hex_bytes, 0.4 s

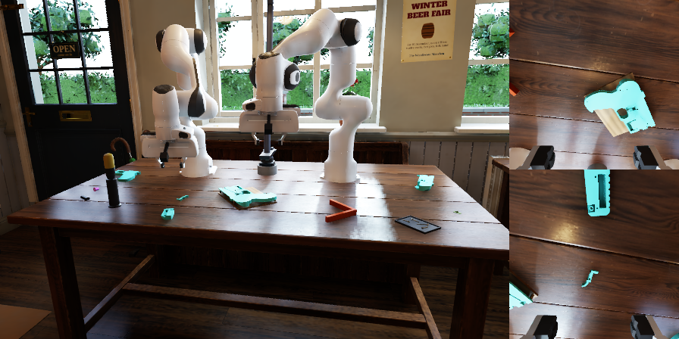R -314 304 1269, -2 99 16, -100 -2 0, 60. L 43 210 1186, -1 99 11, -100 -2 6, 65. Camera 474, -1 25 97, 100 2 0

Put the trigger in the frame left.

6C4726C097D16F86AA3F3509A3AADA7E57196E760B
